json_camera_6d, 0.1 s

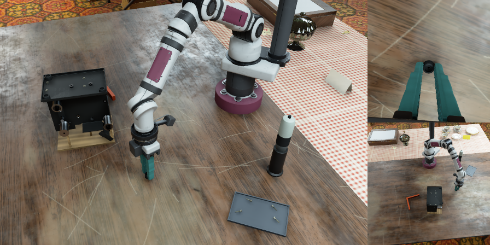R -101 141 1011, -1 75 67, 58 55 -60, 18. Camera 795, 1 -75 -66
{"arm": {"position": [-0.101, 0.141, 1.011], "rotation": [0.817, -0.377, 0.437, 0.577, 0.549, -0.605], "gripper": 0.018}}

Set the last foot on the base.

{"arm": {"position": [-0.102, 0.135, 1.005], "rotation": [0.816, -0.377, 0.437, 0.577, 0.549, -0.605], "gripper": 0.012}}
